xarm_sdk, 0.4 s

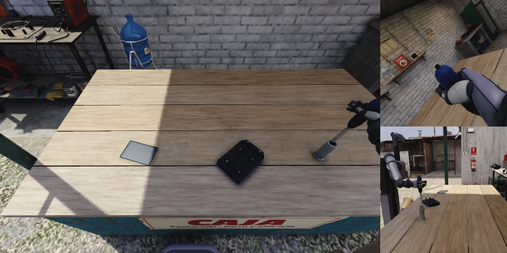R 542 -552 288, 85 52 3, 52 -85 -8, 0, tips 12 41 101, 17 38 103, 4 39 102, -9 37 97. Base. Head 0 50. Camera 128 -4 663, 64 0 -77, 0 -100 0
arm.set_servo_cartesian([542.0, -552.5, 287.6, -72.6, -85.1, -75.8])
arm.set_gripper_position(0)
arm.move_thumb(11.7, 40.6, 100.7)
arm.move_index(17.4, 38.1, 103.3)
arm.move_middle(3.6, 39.1, 102.3)
arm.move_ring(-9.3, 37.0, 96.9)
base.move(0.0, 0.0, 0.0)
head.move(0.0, 49.9)

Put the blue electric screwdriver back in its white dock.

arm.set_servo_cartesian([542.9, -564.9, 287.9, -73.6, -85.0, -76.1])
arm.move_thumb(23.7, 62.5, 87.8)
arm.move_index(15.4, 15.6, 88.9)
arm.move_middle(4.1, 34.3, 99.4)
arm.move_ring(-9.3, 37.4, 96.9)
base.move(0.0, 0.1, 0.0)
